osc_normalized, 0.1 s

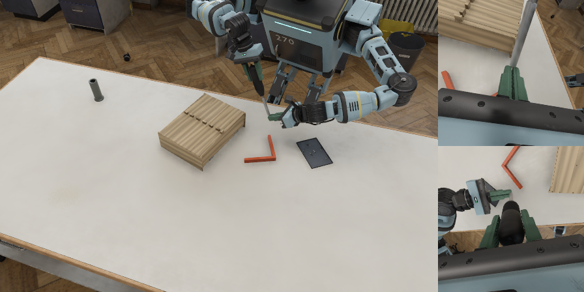R 511 15 300, 1 42 -91, 12 -90 -42, 36. L 511 104 134, 0 -82 -57, -100 1 0, 2. Base. Camera 1453 501 1107, -54 -38 -75, -56 83 -2

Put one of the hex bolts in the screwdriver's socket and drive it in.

[0.001, -0.004, 0.001, 0.001, -0.048, 0.095, 1.00, 0.000, 0.000, 0.000, 0.000, 0.000, 0.000, 1.00, 0.000, 0.000, 0.000]
